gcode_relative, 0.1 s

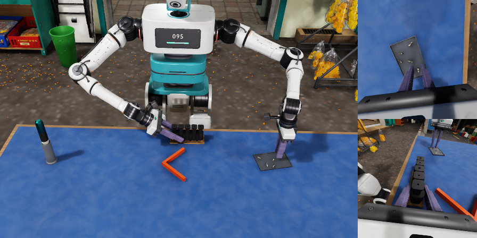R 374 25 27, -2 84 -55, 100 2 0, 41. L 468 464 32, 1 0 -100, -100 -1 -1, 25. Base. Camera 1529 54 1082, -77 -2 -64, -4 100 1

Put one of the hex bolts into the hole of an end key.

T1 G91 G1 X0.0 Y0.0 Z0.0 A0.0 B0.0 C0.0 S0.7
T2 G91 G1 X-0.2 Y-0.1 Z-1.1 A0.0 B0.0 C0.0 S17.5
